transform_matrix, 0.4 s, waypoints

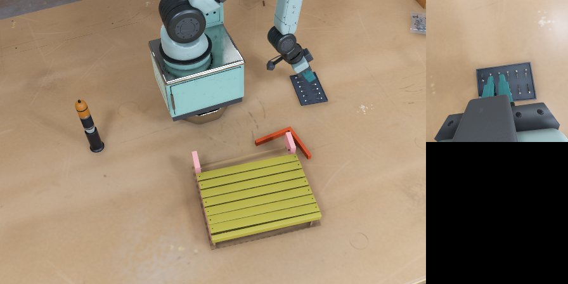R 63 387 49, 6 52 -86, 99 -12 -1, 12. Camera 1105 -281 1219, -60 17 -78, 33 94 -5
matrix: 0.107 0.993 0.057 0.063 0.849 -0.121 0.515 0.387 0.518 -0.007 -0.855 0.049; gripper: 0.012

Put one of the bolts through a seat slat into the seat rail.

matrix: 0.047 0.997 0.053 0.042 0.673 -0.071 0.736 0.361 0.738 0.001 -0.675 0.041
